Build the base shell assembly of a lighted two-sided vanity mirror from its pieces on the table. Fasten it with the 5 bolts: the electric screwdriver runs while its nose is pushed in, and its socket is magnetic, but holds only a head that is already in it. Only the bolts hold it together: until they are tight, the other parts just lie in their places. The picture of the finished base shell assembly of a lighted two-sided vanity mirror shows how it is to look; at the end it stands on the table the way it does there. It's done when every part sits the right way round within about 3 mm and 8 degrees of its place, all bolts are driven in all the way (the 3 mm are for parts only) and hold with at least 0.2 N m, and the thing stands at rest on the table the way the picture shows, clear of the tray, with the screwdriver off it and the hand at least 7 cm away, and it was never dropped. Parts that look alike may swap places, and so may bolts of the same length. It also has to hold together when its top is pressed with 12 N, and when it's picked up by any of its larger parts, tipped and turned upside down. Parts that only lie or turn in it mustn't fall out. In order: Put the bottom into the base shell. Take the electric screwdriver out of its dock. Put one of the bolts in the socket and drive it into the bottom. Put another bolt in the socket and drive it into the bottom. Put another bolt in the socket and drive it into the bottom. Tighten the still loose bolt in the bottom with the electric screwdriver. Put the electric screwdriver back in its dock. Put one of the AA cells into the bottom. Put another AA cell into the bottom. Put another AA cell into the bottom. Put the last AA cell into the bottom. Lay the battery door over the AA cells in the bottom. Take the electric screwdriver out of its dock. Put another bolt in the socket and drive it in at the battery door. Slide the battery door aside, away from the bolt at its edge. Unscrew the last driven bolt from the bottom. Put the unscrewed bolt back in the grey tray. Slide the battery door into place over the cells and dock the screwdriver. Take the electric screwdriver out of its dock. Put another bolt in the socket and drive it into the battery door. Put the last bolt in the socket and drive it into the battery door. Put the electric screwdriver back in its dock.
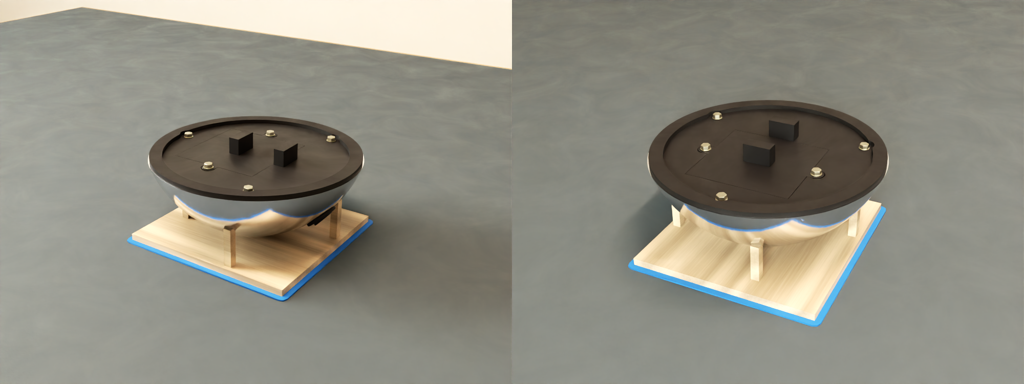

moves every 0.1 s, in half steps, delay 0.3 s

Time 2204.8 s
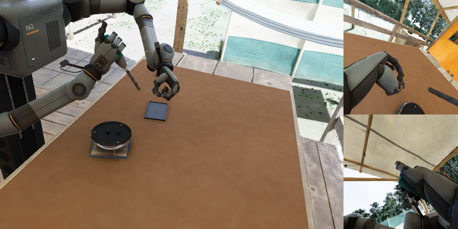C534 R458582483526479594558425468000t571593578i524543591m506534581r488533578e356651422 L497626462452547426413488548000t518461607i524449608m506456565r487458558e462575584

L491482474500538500500
L492484477501538502500
L491486480501536504500
L490488484504532505500
L490492489504526505500
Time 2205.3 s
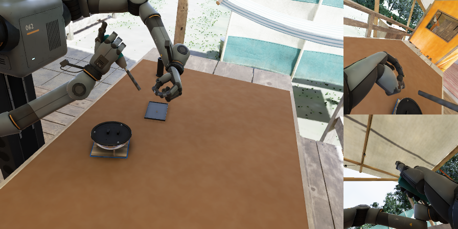C534 R458582483526479594558425468000t571593578i524543591m506534581r488533578e356651422 L494620455429545446435489575000t518461607i524449608m506456565r487458558e467571567

L490494491501522504500
L489496493501518502500
L486498497503514501500
L489498500
L494500500500502500500
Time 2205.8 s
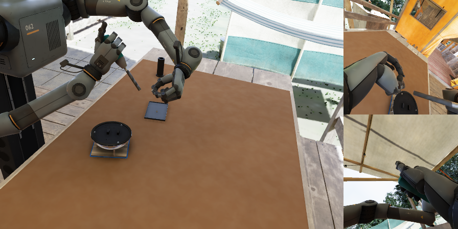C534 R458582483526479594558425468000t571593578i524543591m506534581r488533578e356651422 L492617453415543469459485590000t518461607i524449608m506456565r487458558e468574551

hold
L498500501
hold
hold
hold
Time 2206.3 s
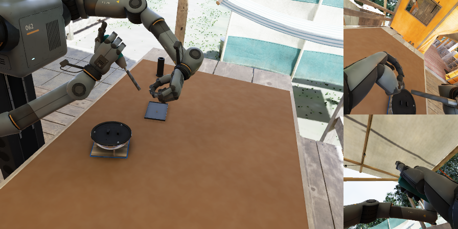C534 R458582483526479594558425468000t571593578i524543591m506534581r488533578e356651422 L490617452413543474465484592000t518461607i524449608m506456565r487458558e468574548

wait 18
L492506507
L484514514
L481518517501502502500
L481518519
L483514517
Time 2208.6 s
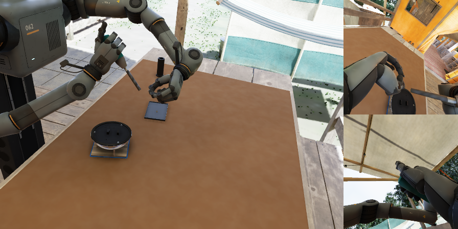C534 R458582483526479594558425468000t571593578i524543591m506534581r488533578e356651422 L488618453413543475465484592000t518461607i524449608m506456565r487458558e468574549

L484508514
L484504510
L486502509
L491500505
L497498503
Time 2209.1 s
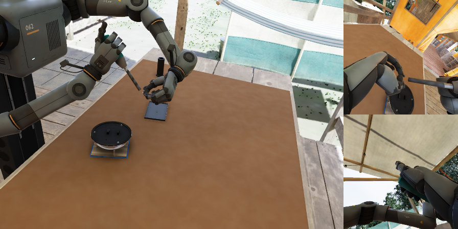C534 R458582483526479594558425468000t571593578i524543591m506534581r488533578e356651422 L484622458413542475466484593000t518461607i524449608m506456565r487458558e468574554

hold
hold
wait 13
L498500501499502503500
L496500499494506508500
L495502498493510515500
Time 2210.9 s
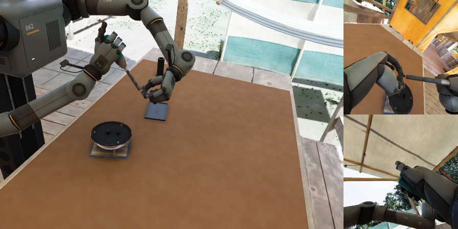C534 R458582483526479594558425468000t571593578i524543591m506534581r488533578e356651422 L482622458413542475466484593000t518461607i524449608m506456565r487458558e468573556

L494502496493512517500
L492500496494510513500
hold
L496496501
L497496503
